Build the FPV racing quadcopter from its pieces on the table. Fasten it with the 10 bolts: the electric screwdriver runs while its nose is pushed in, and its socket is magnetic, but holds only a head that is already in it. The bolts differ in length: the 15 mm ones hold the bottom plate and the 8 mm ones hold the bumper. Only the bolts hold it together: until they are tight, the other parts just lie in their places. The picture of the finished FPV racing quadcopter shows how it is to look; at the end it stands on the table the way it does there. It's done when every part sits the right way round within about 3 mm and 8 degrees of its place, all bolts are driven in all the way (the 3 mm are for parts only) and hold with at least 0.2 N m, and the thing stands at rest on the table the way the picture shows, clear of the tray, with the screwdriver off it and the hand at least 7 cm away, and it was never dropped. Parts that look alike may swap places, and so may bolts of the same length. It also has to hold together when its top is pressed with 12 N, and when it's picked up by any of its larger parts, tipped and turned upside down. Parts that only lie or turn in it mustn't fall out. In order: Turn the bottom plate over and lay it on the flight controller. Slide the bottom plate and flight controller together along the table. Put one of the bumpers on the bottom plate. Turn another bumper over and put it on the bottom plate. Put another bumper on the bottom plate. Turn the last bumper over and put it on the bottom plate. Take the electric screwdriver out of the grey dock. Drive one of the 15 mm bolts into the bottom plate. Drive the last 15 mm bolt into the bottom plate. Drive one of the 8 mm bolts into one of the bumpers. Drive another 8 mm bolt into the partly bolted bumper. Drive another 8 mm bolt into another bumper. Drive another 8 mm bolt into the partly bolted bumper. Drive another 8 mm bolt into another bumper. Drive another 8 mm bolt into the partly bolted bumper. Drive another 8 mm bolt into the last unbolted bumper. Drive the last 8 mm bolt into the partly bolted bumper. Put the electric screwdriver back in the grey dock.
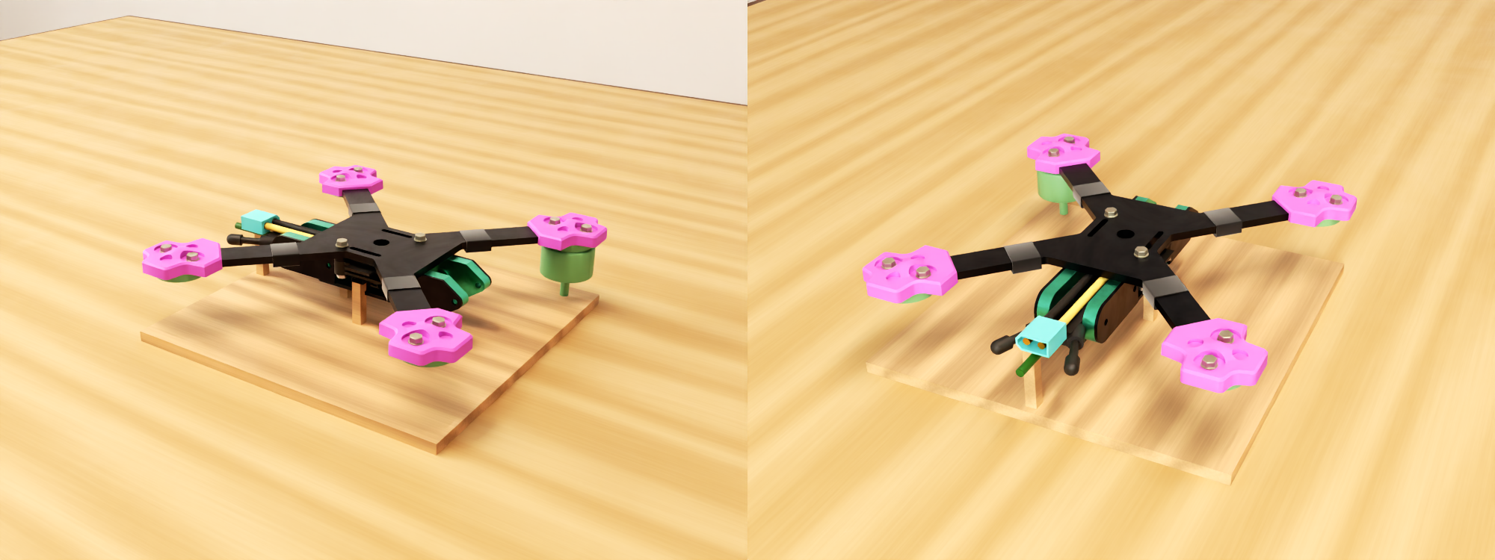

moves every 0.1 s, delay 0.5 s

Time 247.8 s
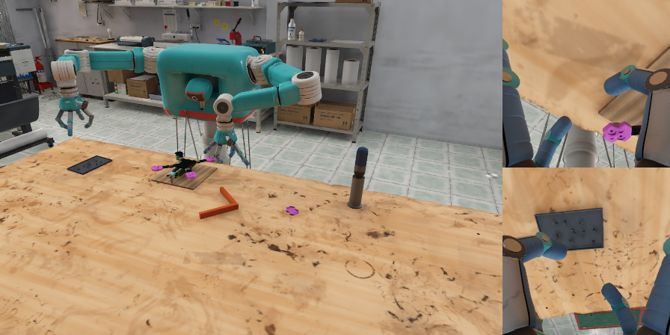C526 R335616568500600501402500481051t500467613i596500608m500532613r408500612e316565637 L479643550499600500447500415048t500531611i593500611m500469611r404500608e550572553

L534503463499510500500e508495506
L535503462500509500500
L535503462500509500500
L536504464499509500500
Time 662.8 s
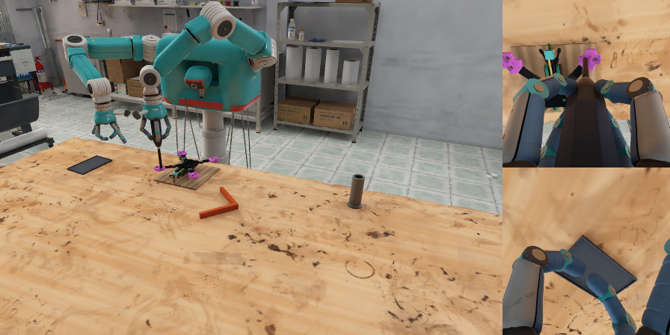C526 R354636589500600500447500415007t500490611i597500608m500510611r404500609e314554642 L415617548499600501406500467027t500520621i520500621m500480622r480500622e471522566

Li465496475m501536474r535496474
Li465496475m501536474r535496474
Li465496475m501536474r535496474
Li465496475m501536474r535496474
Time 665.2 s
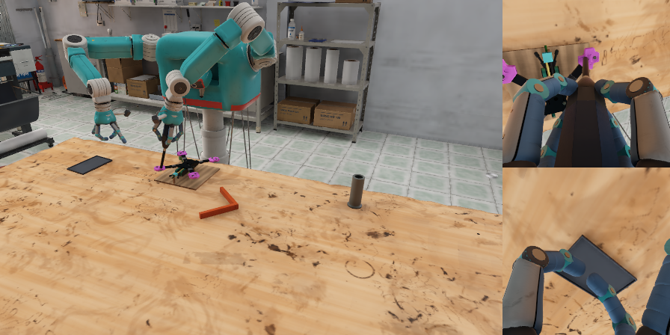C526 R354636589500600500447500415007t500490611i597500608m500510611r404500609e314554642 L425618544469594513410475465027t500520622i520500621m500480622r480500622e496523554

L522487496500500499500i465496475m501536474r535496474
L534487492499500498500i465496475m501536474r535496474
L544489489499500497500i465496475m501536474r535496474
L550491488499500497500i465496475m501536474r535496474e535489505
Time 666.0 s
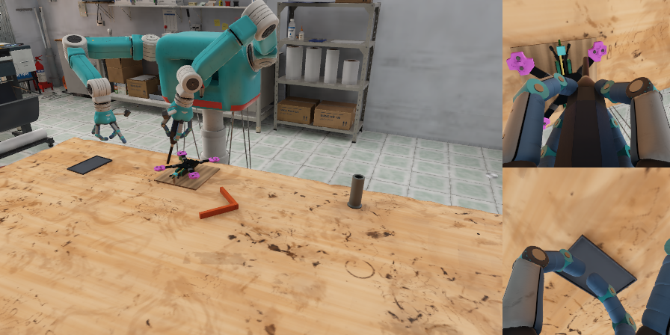C526 R354636589500600500447500415007t500490611i597500608m500510611r404500609e314554642 L437612541468594513410474466027t500520622i520500621m500480622r480500622e512519554

L548491489498500497500i465496475m501536474r535496474e543509510
L548491489498500497500i465496475m501536474r535496474
L547491489499500497500i465496475m501536474r535496474
L548492488499500496500i465496475m501536474r535496474e533509514
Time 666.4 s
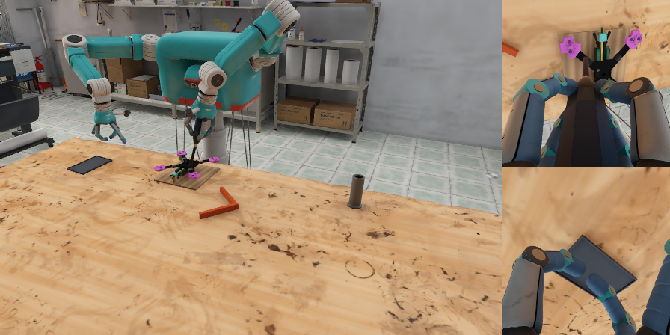C526 R354636589500600500447500415007t500490611i597500608m500510611r404500609e314554642 L457609536472595512409478466027t500520622i520500621m500480622r480500622e525518556

L549492487499500496500i465496475m501536474r535496474
L550492487499500497500i465496475m501536474r535496474
L548492489498500497500i465496475m501536474r535496474
L548493490498500497500i465496475m501536474r535496474
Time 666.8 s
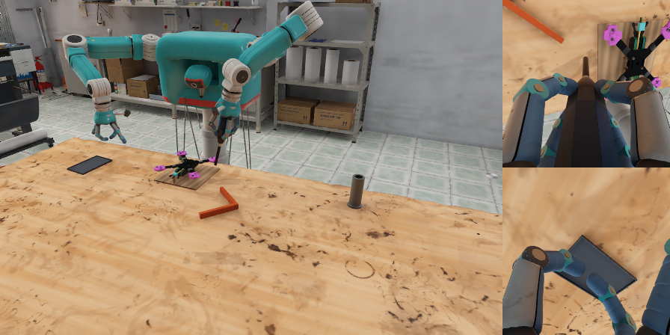C526 R354636589500600500447500415007t500490611i597500608m500510611r404500609e314554642 L480607530477597510408481466027t500520622i520500621m500480622r480500622e547522562

L549492489499500497500i465496475m501536474r535496474
L550491489499500497500i465496475m501536474r535496474
L549491489498500496500i465496475m501536474r535496474
L548492488498500496500i465496475m501536474r535496474
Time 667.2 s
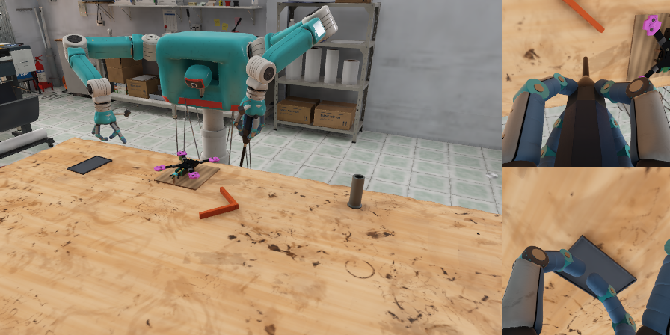C526 R354636589500600500447500415007t500490611i597500608m500510611r404500609e314554642 L499605525481598508407485467027t500520622i520500621m500480622r480500622e557525567

L548493487499500497500i465496475m501536474r535496474
L548492486499500497500i465496475m501536474r535496474
L548491487499500497500i465496475m501536474r535496474
L548491489498500497500i465496475m501536474r535496474
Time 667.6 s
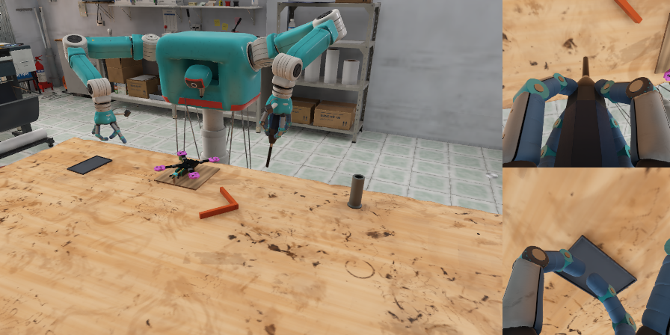C526 R354636589500600500447500415007t500490611i597500608m500510611r404500609e314554642 L520602520485599506406488467027t500520622i520500621m500480622r480500622e567527574

L548493490498500496500i465496475m501536474r535496474
L548493489499500496500i465496475m501536474r535496474
L548492488499500497500i465496475m501536474r535496474
L547491488498500497500i465496475m501536474r535496474
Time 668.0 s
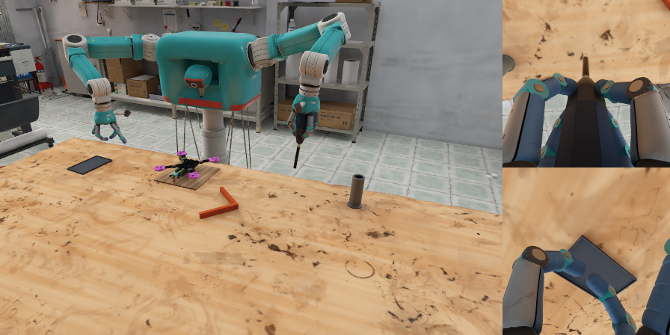C526 R354636589500600500447500415007t500490611i597500608m500510611r404500609e314554642 L544600513491599504406493467027t500520622i520500621m500480622r480500622e572530578

L545492489498500497500i465496475m501536474r535496474
L538494492499500497500i465496475m501536474r535496474e491503489
L527495495i465496475m501536474r535496474
L515495497i465496475m501536474r535496474
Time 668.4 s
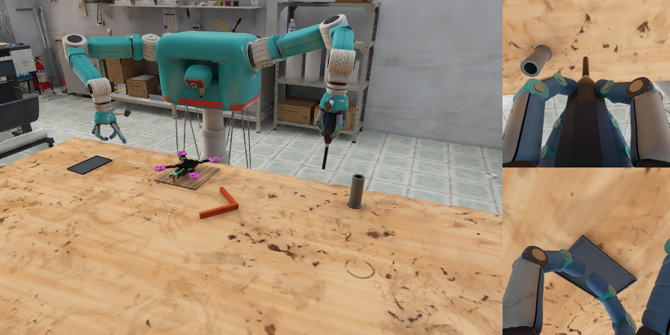C526 R354636589500600500447500415007t500490611i597500608m500510611r404500609e314554642 L565598508495600503406497467027t500520622i520500621m500480622r480500622e572532578

L506496500499500499500i465496475m501536474r535496474
L502497501i465496475m501536474r535496474
Li465496475m501536474r535496474
Li465496475m501536474r535496474
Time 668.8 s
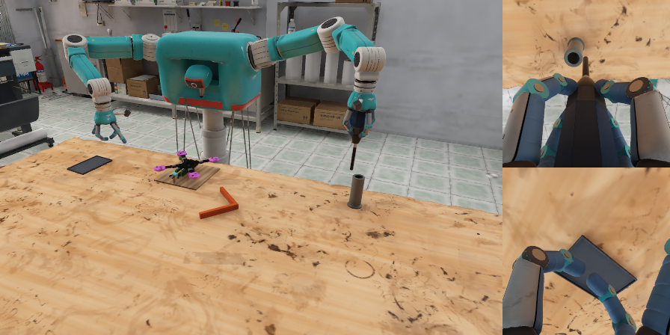C526 R354636589500600500447500415007t500490611i597500608m500510611r404500609e314554642 L582596504499600501406499467027t500520622i520500621m500480622r480500622e570533574

Li465496475m501536474r535496474
Li465496475m501536474r535496474
Li465496475m501536474r535496474
Li465496475m501536474r535496474
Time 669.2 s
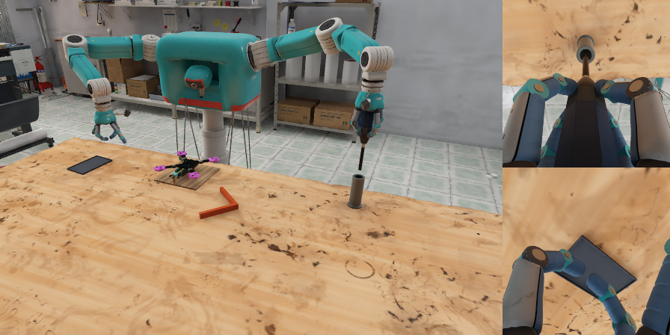C526 R354636589500600500447500415007t500490611i597500608m500510611r404500609e314554642 L586596503500600500406500467027t500520622i520500621m500480622r480500622e569534573

Li465496475m501536474r535496474
Li465496475m501536474r535496474
Li465496475m501536474r535496474
L500498501i465496475m501536474r535496474
L501502501i465496475m501536474r535496474
L501508501i465496475m501536474r535496474
L500516502i465496475m501536474r535496474
L499523501i465496475m501536474r535496474
L499528501i465496475m501536474r535496474
L499530500i465496475m501536474r535496474
